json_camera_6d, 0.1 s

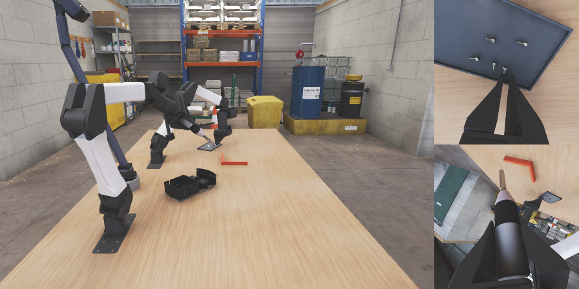R -106 -73 1052, 58 28 77, -77 51 39, 36. L -2 -9 1642, 7 96 27, 30 -28 91, 10. Camera 498, -1 -96 -30
{"right": {"position": [-0.106, -0.073, 1.052], "rotation": [0.280, 0.815, -0.508, -0.766, 0.509, 0.394], "gripper": 0.036}, "left": {"position": [-0.002, -0.009, 1.642], "rotation": [-0.951, -0.017, 0.309, 0.301, -0.279, 0.912], "gripper": 0.010}}

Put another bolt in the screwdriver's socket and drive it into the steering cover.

{"right": {"position": [-0.106, -0.073, 1.052], "rotation": [0.279, 0.815, -0.507, -0.766, 0.508, 0.395], "gripper": 0.026}, "left": {"position": [-0.001, -0.009, 1.642], "rotation": [-0.951, -0.015, 0.310, 0.302, -0.280, 0.911], "gripper": 0.010}}
